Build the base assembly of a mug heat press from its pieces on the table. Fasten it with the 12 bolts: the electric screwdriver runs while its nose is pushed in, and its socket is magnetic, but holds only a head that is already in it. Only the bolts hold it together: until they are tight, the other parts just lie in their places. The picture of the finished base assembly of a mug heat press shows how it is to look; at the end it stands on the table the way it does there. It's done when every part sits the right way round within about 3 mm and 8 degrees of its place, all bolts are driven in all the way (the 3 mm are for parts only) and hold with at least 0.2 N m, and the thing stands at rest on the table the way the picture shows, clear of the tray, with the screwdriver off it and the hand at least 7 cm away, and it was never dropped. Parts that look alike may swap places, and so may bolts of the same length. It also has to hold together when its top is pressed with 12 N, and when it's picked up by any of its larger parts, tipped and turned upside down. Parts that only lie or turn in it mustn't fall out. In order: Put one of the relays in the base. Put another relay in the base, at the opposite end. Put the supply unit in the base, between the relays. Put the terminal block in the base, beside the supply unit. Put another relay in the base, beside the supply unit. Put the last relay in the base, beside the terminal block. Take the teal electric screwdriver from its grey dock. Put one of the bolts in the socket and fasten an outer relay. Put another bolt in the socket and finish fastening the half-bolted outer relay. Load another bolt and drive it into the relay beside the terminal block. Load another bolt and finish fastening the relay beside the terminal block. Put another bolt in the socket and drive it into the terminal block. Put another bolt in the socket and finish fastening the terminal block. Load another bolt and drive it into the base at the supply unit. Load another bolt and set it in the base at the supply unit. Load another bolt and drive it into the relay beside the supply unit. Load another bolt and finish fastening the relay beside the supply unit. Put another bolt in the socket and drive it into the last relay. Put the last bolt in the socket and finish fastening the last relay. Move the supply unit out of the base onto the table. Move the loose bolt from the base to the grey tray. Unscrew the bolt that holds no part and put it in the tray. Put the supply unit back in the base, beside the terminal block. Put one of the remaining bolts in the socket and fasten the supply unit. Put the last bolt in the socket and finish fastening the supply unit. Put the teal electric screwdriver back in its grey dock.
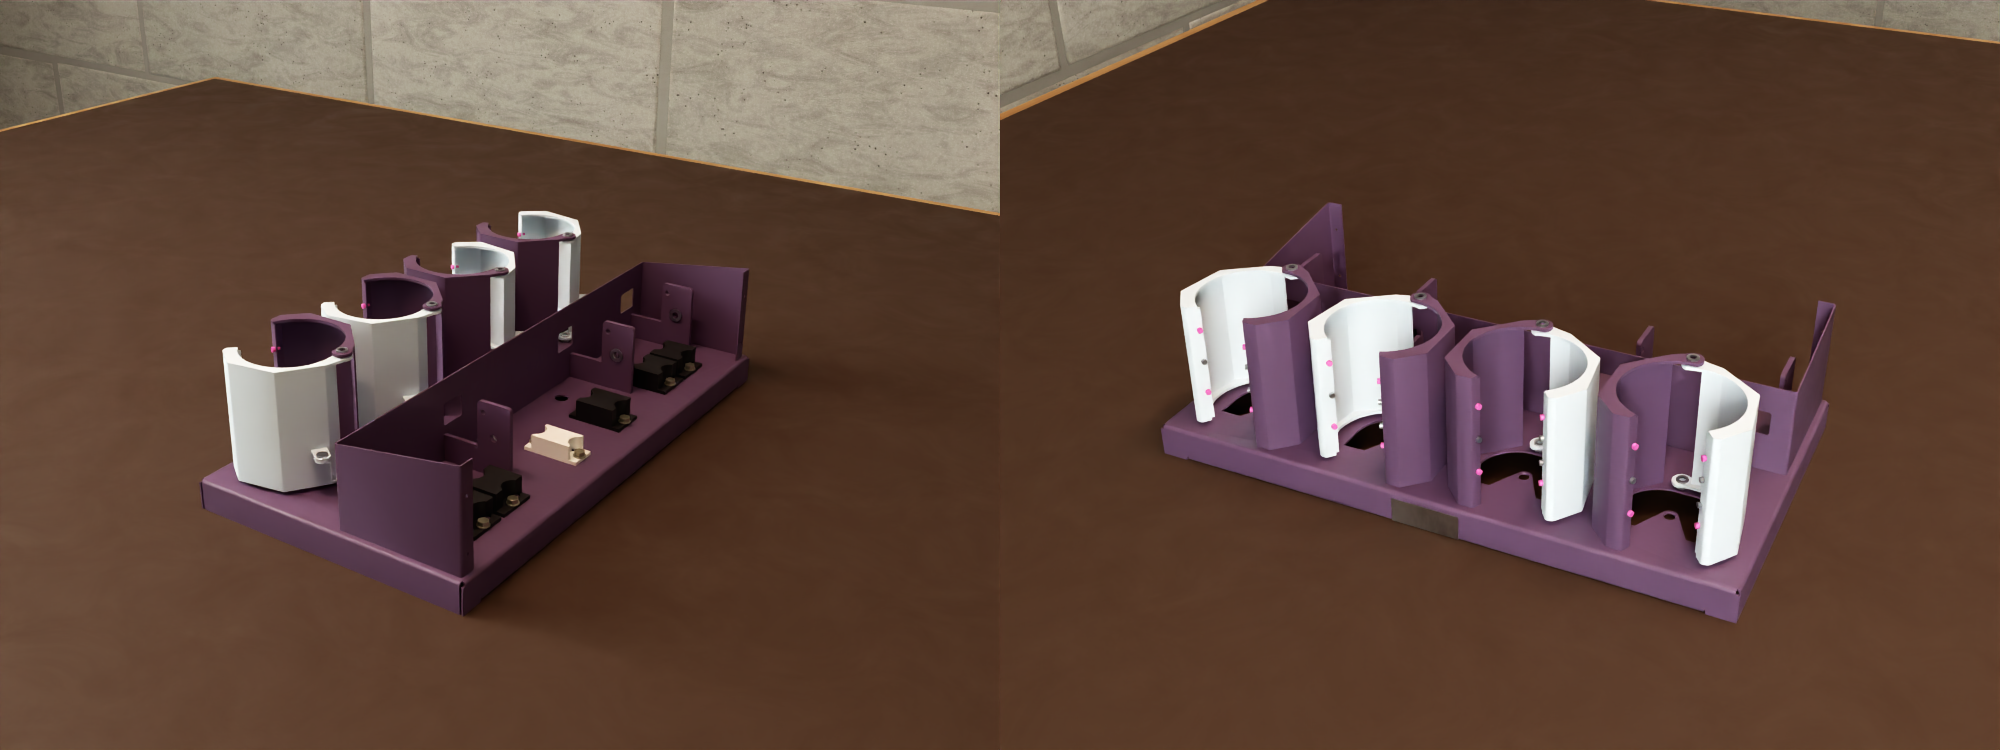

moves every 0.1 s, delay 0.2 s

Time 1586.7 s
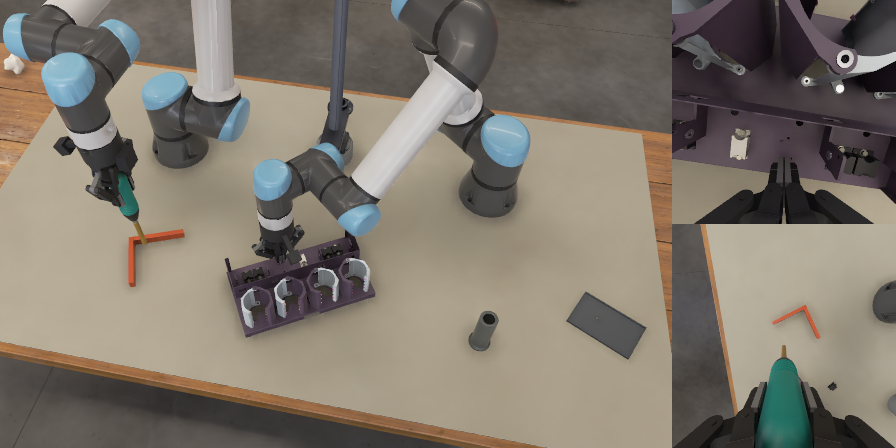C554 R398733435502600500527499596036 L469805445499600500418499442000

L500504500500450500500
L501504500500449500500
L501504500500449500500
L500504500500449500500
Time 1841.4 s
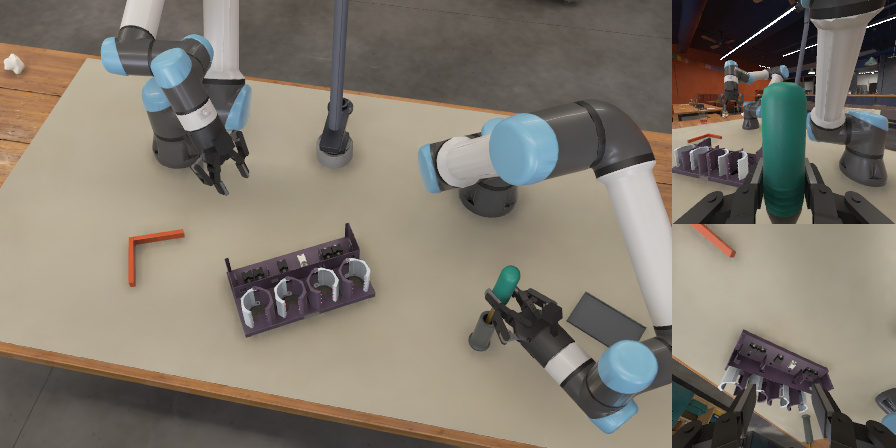C554 R445762466534591474562499578058 L580761398444500583583500556036

L499521501
L499515501
L500507500
hold
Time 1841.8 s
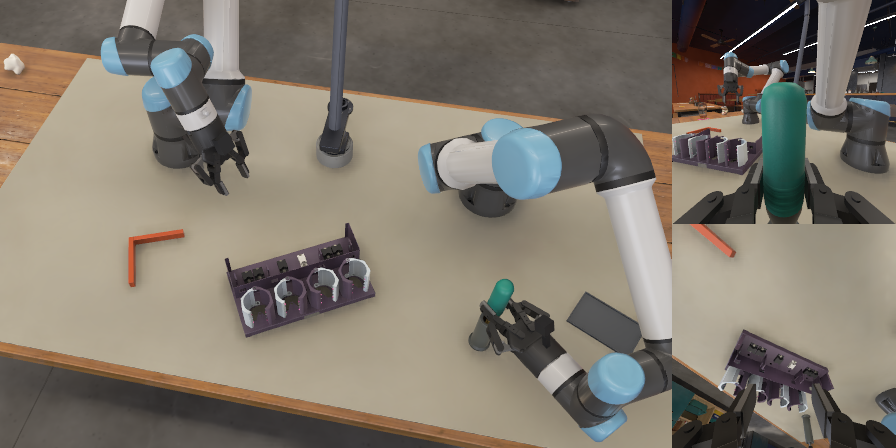C554 R445762466534591474562499578058 L580773398444500583583500556036

hold
hold
hold
hold
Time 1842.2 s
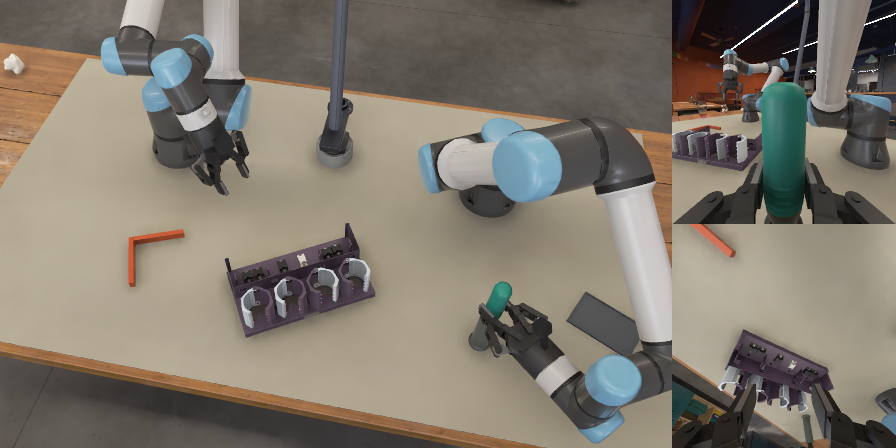C554 R445762466534591474562499578058 L580775398444500583583500556036

L500501500
L500502500
L500503500
L500503500
L500503500
L500502500
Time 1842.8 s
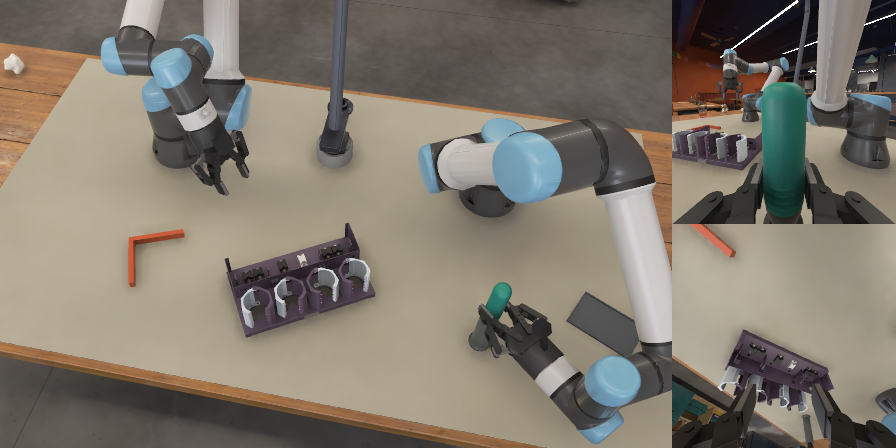C554 R445762466534591474562499578058 L580776398444500583583500556036

L500501500
L500501500
hold
L500499500
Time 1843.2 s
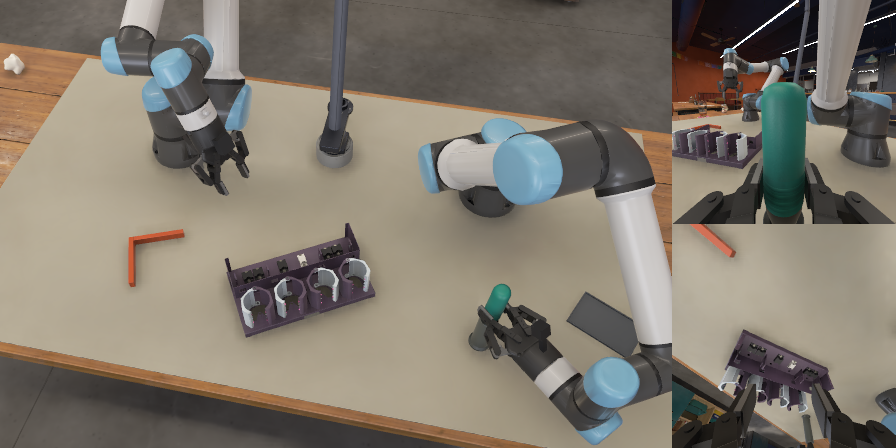C554 R445762466534591474562499578058 L580777398444500583583500556036

hold
hold
hold
hold
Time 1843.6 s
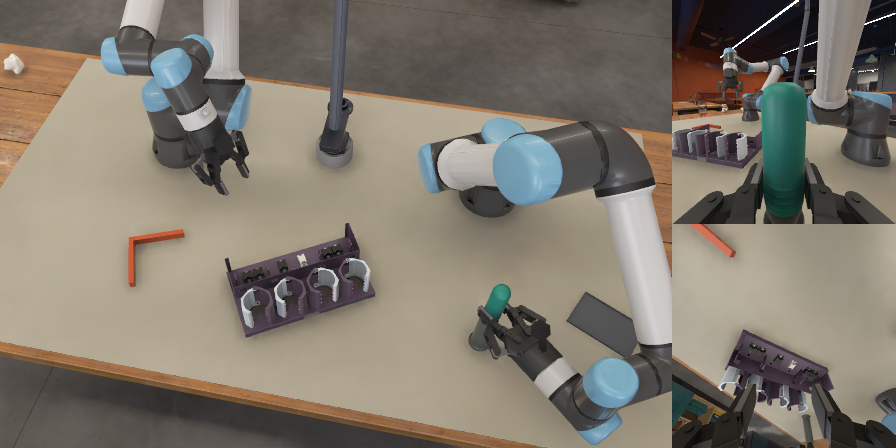C554 R445762466534591474562499578058 L580777398444500583583500556036

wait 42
L500500500500500500522
hold
L500501500
hold
hold
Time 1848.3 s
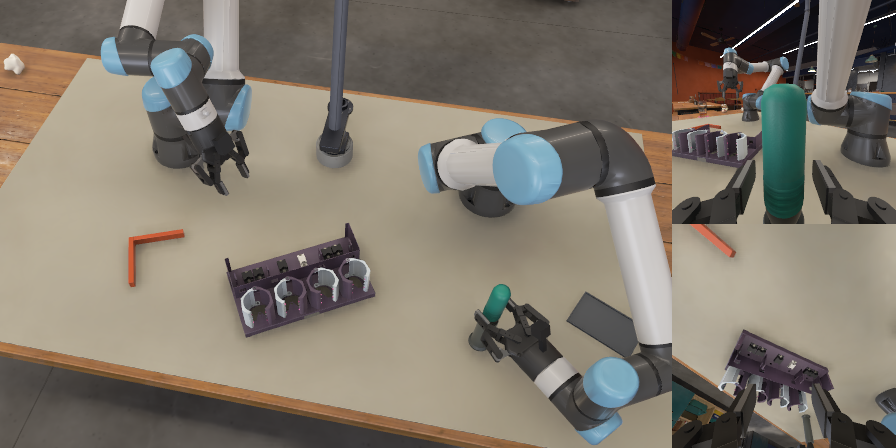C554 R445762466534591474562499578058 L580777398444500583583500556058

hold
L502500498
L507500490
L513500481
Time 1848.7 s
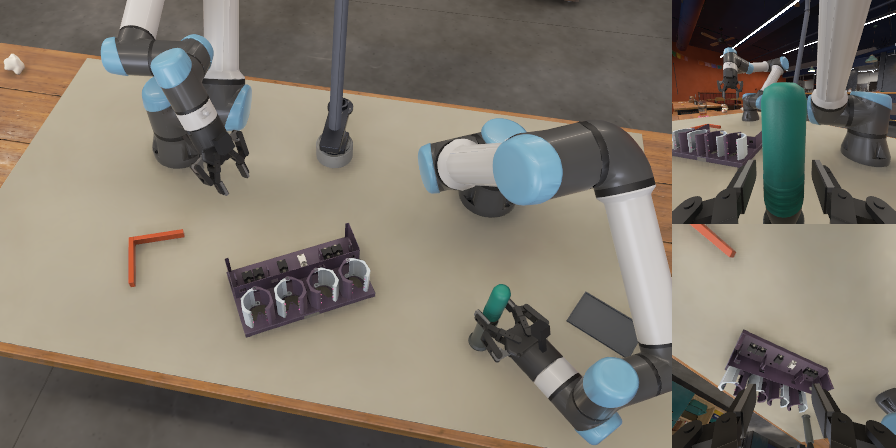C554 R445762466534591474562499578058 L580777398444500583583500556058

L516500476
L517500476
L513500480
L509500487
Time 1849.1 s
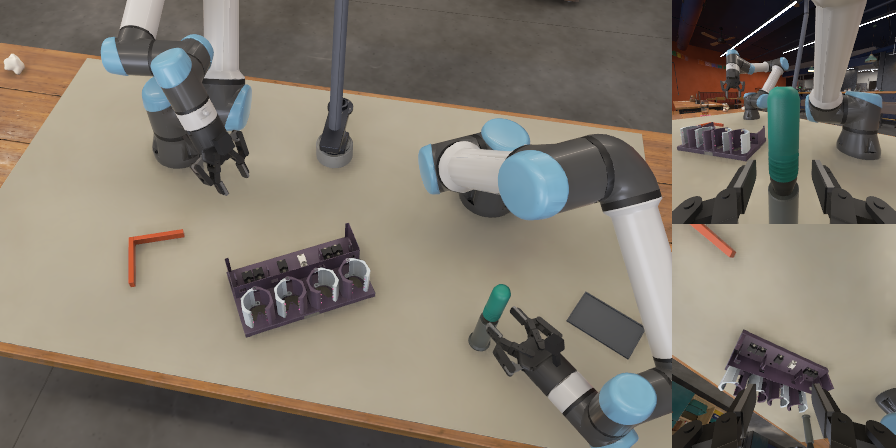C554 R445762466534591474562499578058 L586777389444501583583500556058

L504500494
hold
L500501500
hold
